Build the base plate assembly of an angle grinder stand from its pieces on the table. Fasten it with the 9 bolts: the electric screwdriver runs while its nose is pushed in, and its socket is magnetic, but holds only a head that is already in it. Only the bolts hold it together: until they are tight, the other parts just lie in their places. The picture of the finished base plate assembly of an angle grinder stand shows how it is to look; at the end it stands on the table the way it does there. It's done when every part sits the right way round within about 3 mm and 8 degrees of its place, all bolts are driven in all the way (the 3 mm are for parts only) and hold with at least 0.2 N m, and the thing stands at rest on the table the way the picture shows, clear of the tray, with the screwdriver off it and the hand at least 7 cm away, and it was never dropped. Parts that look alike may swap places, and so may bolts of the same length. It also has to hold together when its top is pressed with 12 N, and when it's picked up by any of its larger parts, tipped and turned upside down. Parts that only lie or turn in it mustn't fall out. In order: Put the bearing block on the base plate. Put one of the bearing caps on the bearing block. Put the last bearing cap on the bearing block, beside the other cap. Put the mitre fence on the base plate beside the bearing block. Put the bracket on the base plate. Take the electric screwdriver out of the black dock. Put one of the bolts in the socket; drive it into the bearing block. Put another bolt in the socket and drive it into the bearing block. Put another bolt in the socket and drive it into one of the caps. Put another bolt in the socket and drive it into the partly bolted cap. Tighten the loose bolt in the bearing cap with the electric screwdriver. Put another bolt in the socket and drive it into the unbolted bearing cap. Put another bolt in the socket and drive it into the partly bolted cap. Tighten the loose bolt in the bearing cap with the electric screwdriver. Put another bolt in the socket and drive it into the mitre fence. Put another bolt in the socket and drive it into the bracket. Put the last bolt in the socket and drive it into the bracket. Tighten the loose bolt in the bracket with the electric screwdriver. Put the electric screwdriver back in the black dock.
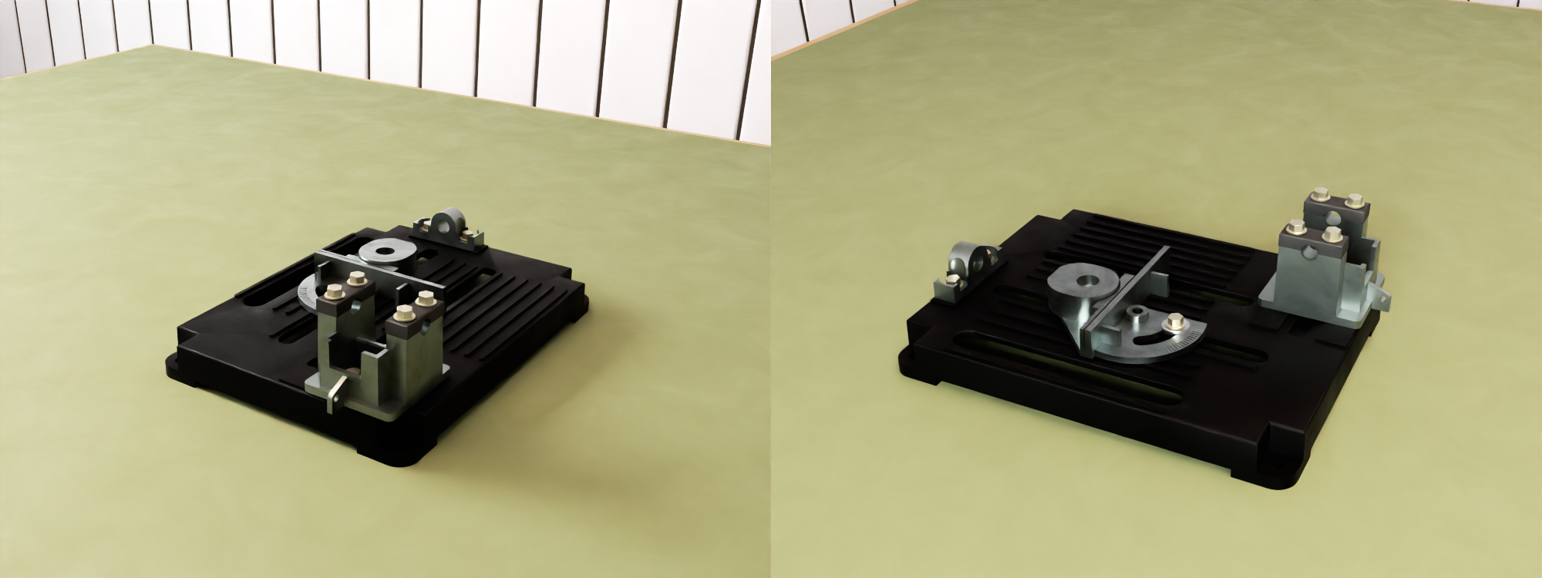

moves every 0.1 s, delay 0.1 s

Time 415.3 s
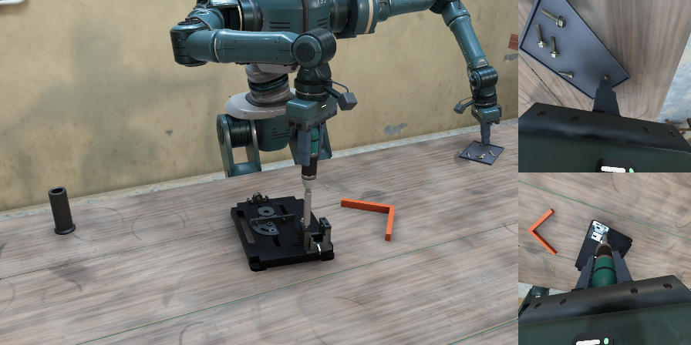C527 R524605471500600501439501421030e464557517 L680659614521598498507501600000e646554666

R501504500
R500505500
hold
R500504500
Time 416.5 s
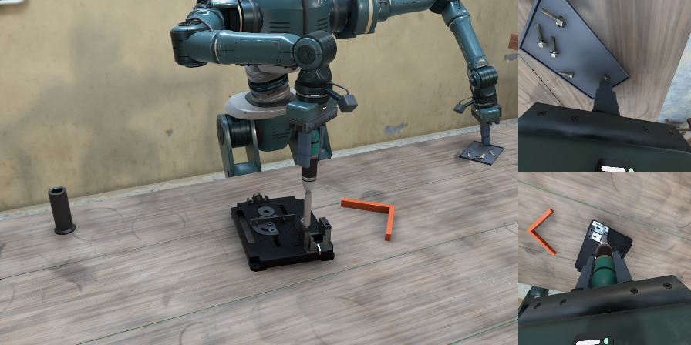C527 R524606471500600501439501421030e464558517 L680659614521598498507501600000e646554666

hold
R500505499
hold
R500505499
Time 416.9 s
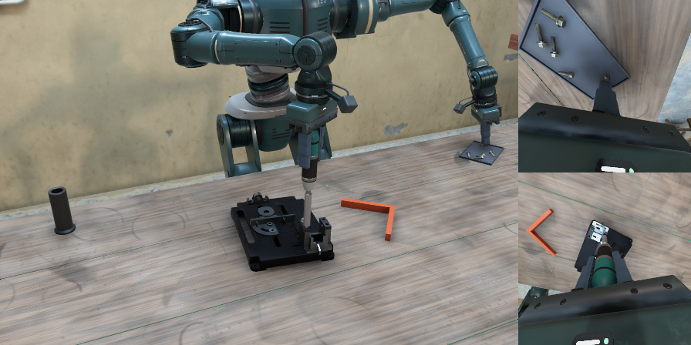C527 R524606471500600501439501421030e464558517 L680659614521598498507501600000e646554666

R500505500
hold
R500505499
R500505499
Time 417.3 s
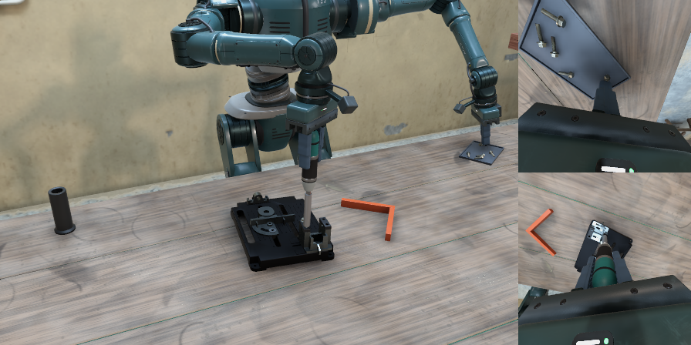C527 R524606471500600501439501421030e464558517 L680659614521598498507501600000e646554666

R500505499
hold
R500505499
hold
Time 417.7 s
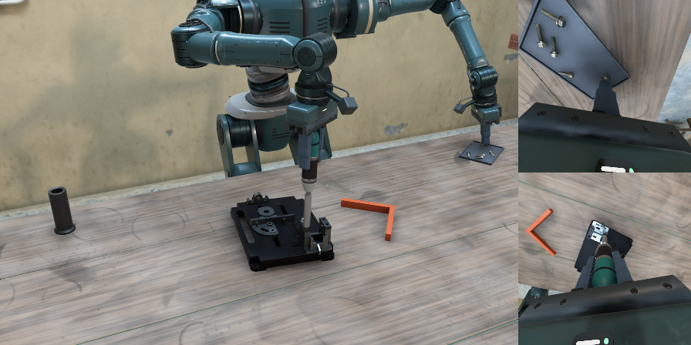C527 R524607471500600501439501421030e464558517 L680659614521598498507501600000e646554666

hold
hold
R500505499
hold
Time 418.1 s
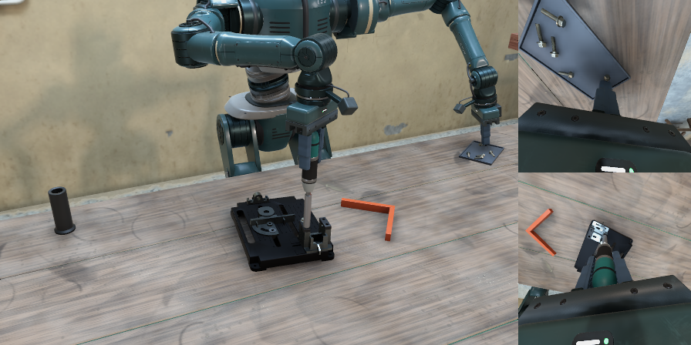C527 R524607471500600501439501421030e465558517 L680659614521598498507501600000e646554666

R500505500
hold
hold
hold
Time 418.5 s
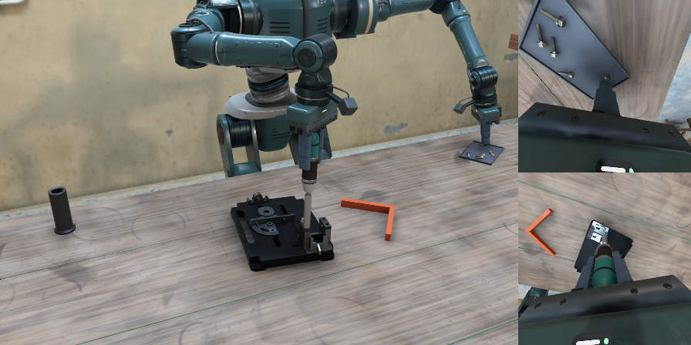C527 R524607471500600501439501421030e464558517 L680659614521598498507501600000e646554666

hold
R500504499
hold
hold
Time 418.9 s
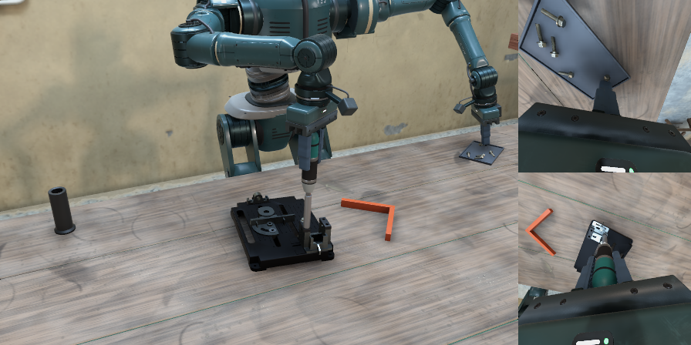C527 R524607471500600501439501421030e464559517 L680659614521598498507501600000e646554666

hold
hold
hold
L500501500500500500514
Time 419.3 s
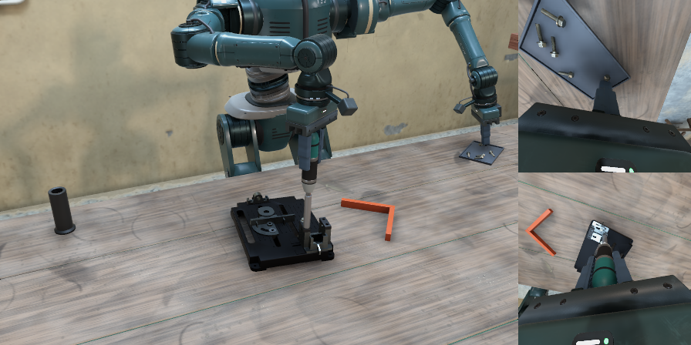C527 R524607471500600501439501421030e464559517 L680659614521598498507501600000e646554666

L500501500500500500510
hold
hold
hold
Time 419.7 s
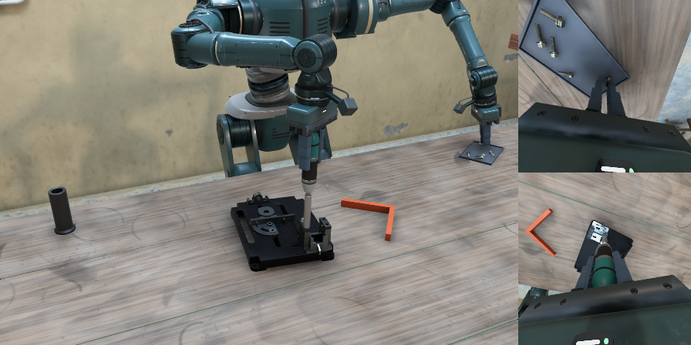C527 R524607471500600501439501421030e464559517 L680659614521598498507501600010e646554666

L500499499
L500497499
L501494499
L500493499
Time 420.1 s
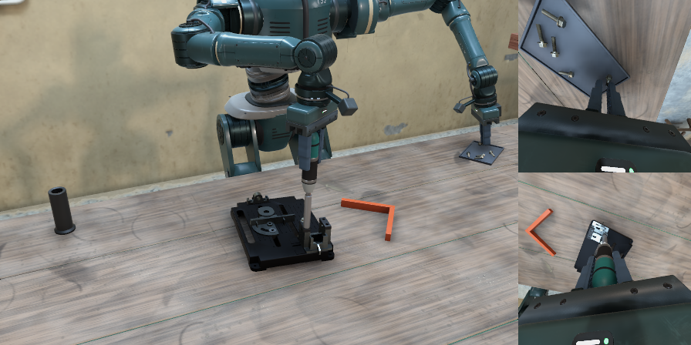C527 R524607471500600501439501421030e464559517 L680658614521598498507501600010e646553666

L500494499
L501495499
hold
hold
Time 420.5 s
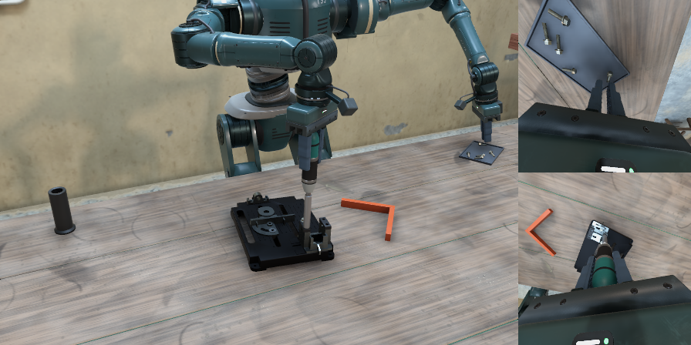C527 R524607471500600501439501421030e464559517 L680656614521598498507501600010e646552666

hold
hold
hold
R500502500
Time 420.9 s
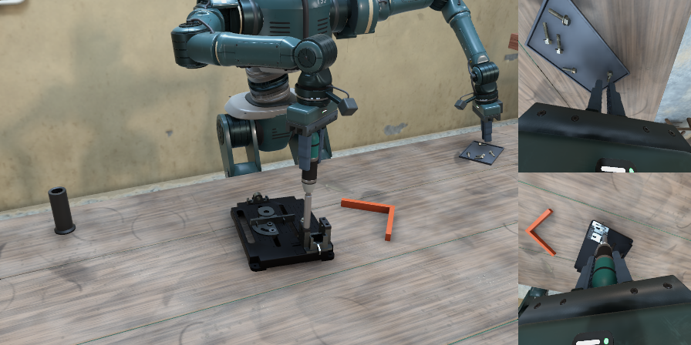C527 R524607471500600501439501421030e464559517 L680656614521598498507501600010e646552666

R500498500
R500493501
R499489503
R498488509
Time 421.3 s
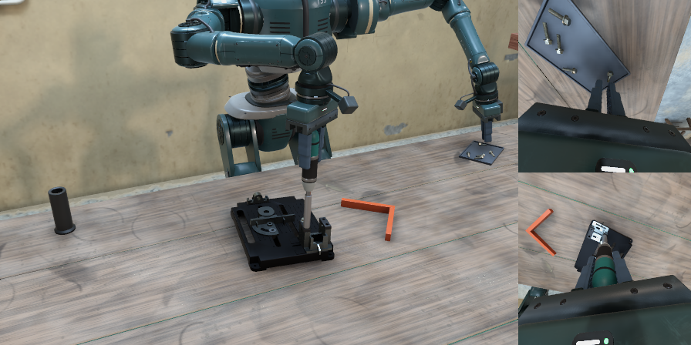C527 R524606471500600501439501421030e464558517 L680656614521598498507501600010e646552666

R496493516
R497502513
R498506505
R500506501
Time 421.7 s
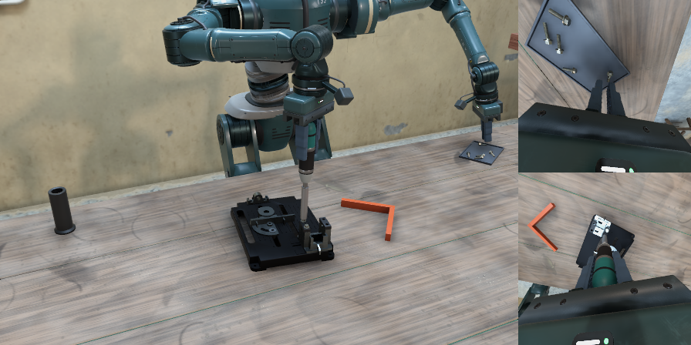C527 R523605476500600501439501421030e460558517 L680656614521598498507501600010e646552666

R500504500
R500501500
R500502499
hold
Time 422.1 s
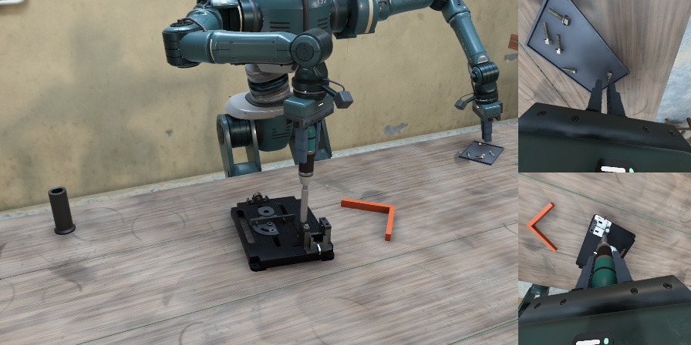C527 R523606476500600501439501421030e460558517 L680656614521598498507501600010e646552666

hold
hold
hold
hold
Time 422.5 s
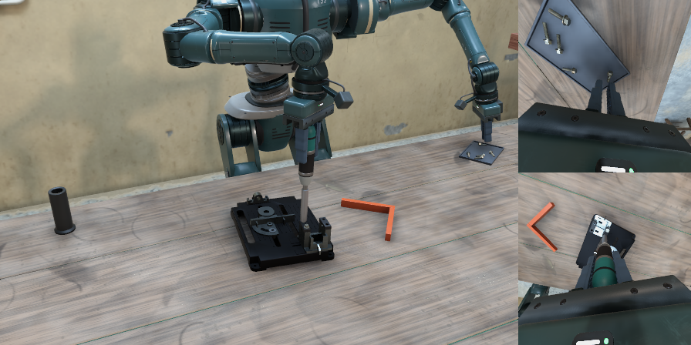C527 R523606476500600501439501421030e460558517 L680656614521598498507501600010e646552666

hold
R500502500
R500503500
R500504500
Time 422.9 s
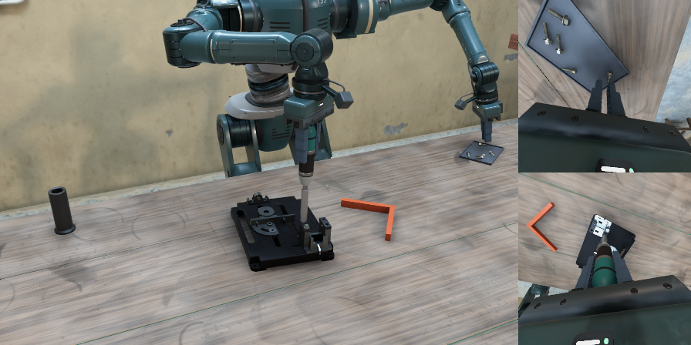C527 R523606476500600501439501421030e460558517 L680656614521598498507501600010e646552666

R500505499
hold
hold
R500504500
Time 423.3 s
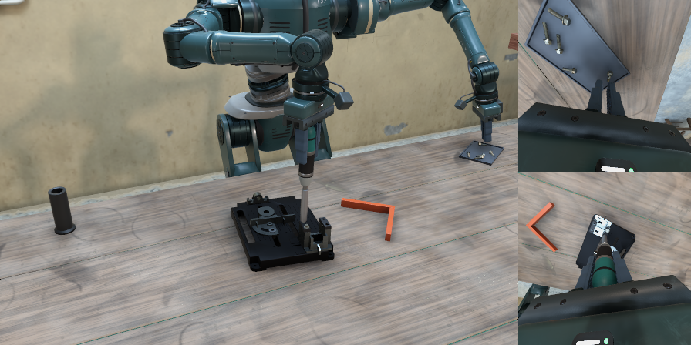C527 R523606476500600501439501421030e460558517 L680656614521598498507501600010e646552666

hold
hold
R500504499
hold
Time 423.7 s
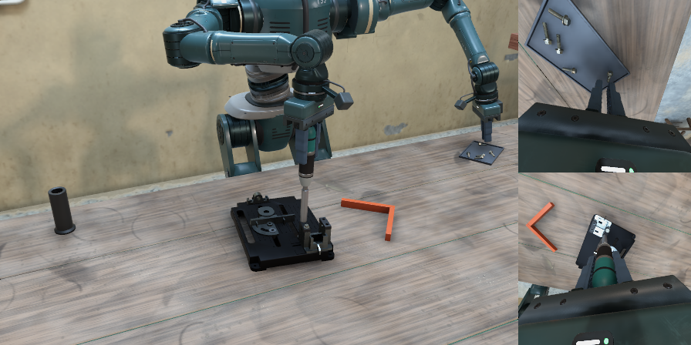C527 R523606476500600501439501421030e460558517 L680656614521598498507501600010e646552666

R500504499
R499505499
hold
hold
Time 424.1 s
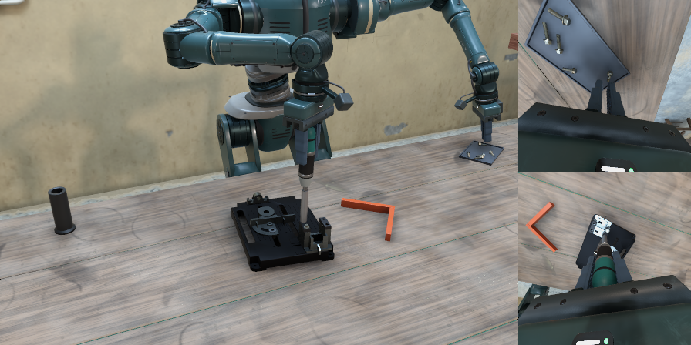C527 R523607476500600501439501421030e460559517 L680656614521598498507501600010e646552666

R500505500
hold
R500505499
R500505499
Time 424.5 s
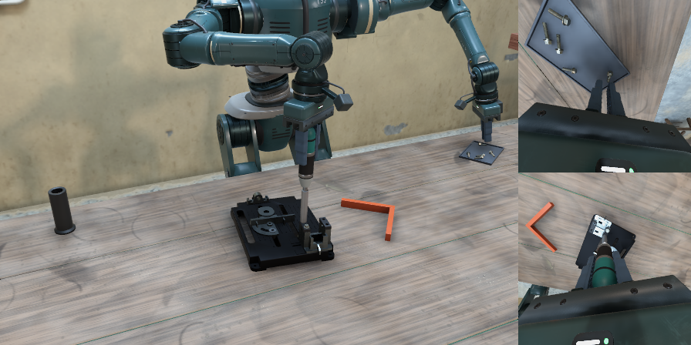C527 R523607476500600501439501421030e460559517 L680656614521598498507501600010e646552666

hold
R500505500
hold
hold
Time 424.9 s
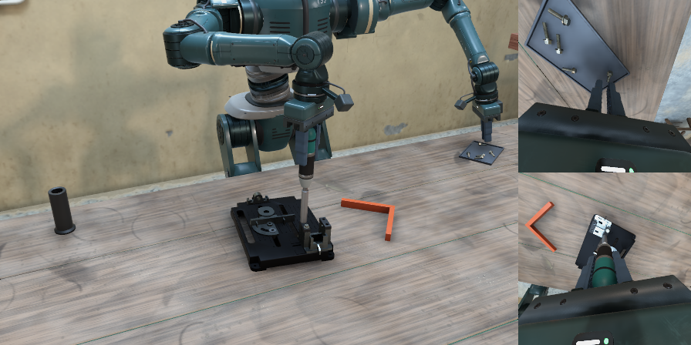C527 R523607476500600501439501421030e460559517 L680656614521598498507501600010e646552666

hold
hold
hold
hold
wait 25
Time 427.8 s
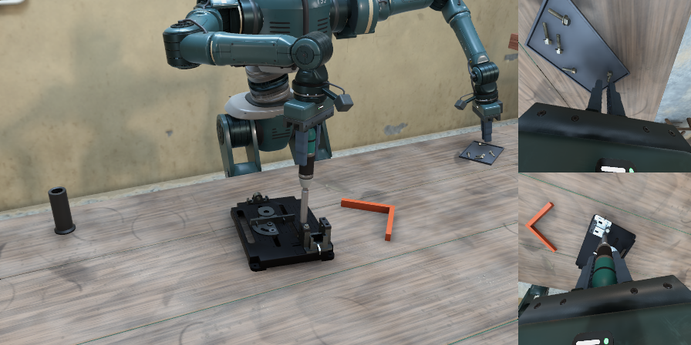C527 R523607476500600501439501421030e460559517 L680656614521598498507501600010e646552666

hold
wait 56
R499504499 L500499500
R500503499 L501497501
R500500500 L502495502501499501500
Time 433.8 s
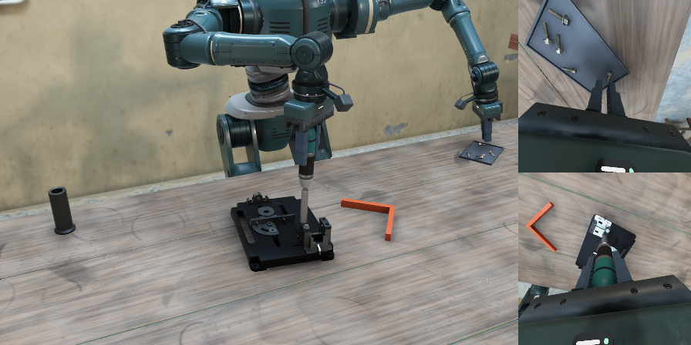C527 R523607476500600501439501421030e460559517 L680656614521598498507501600010e646552666

R500496500 L504495502
R499491499 L504497501501499500500
R500484499 L503500501
R500479500 L502502501500499500500
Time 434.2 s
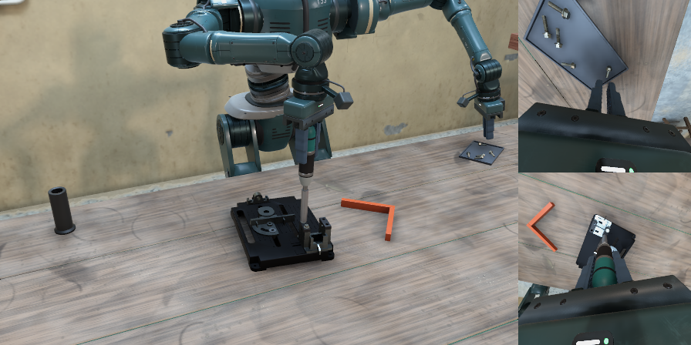C527 R523605476500600502439501421030e460558517 L682654615521598499506500600010e645551666

R501484501
R501491500
R501495500
hold
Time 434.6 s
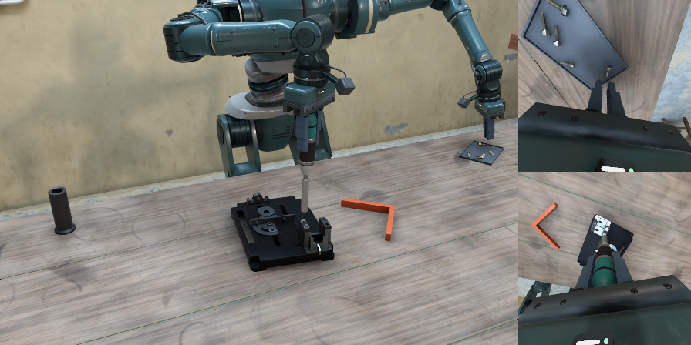C527 R523599476500600501439501421030e461555517 L682655615521598499505500600010e646552666

hold
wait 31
L499501500
L497503500
L495506500500501500500
